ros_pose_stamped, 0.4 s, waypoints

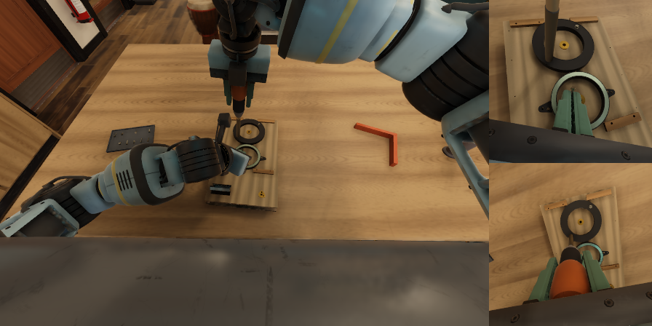R 546 18 192, 9 5 -99, -8 -100 -5, 36. L 484 16 49, 58 -33 -75, -50 -87 0, 2. Base. Camera 200 1 471, 51 1 -86, 1 -100 0
right_pose: {position: {x: 0.5463, y: 0.0181, z: 0.1925}, orientation: {x: -0.998, y: 0.043, z: -0.046, w: 0.025}}
right_gripper: {position: 0.0365}
left_pose: {position: {x: 0.4842, y: 0.0160, z: 0.0488}, orientation: {x: 0.904, y: -0.239, z: 0.343, w: 0.093}}
left_gripper: {position: 0.0018}
base: {forward: 0.0000, left: 0.0000, turn_left: 0.000}

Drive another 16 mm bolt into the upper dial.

right_pose: {position: {x: 0.5526, y: 0.0141, z: 0.1925}, orientation: {x: -0.976, y: -0.212, z: -0.031, w: 0.040}}
right_gripper: {position: 0.0003}
left_pose: {position: {x: 0.4849, y: 0.0189, z: 0.0334}, orientation: {x: 0.910, y: -0.238, z: 0.329, w: 0.085}}
left_gripper: {position: 0.0000}
base: {forward: 0.0000, left: 0.0001, turn_left: 0.000}
